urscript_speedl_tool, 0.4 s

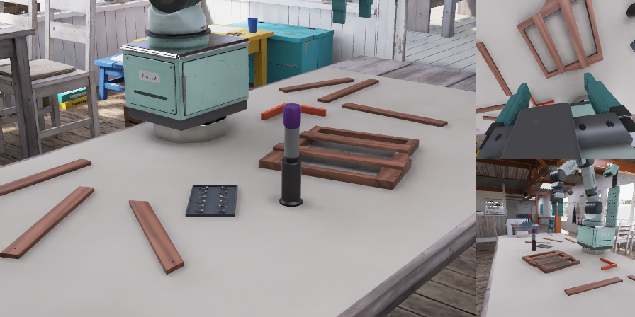R 254 257 1631, 0 100 0, -66 0 -75, 94. Camera 583, -1 34 94, 100 1 0

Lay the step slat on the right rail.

speedl(in_tool([-0.017, 0.165, 0.038, 0.00, 0.00, 0.13]), a=5)
rq_move(130)
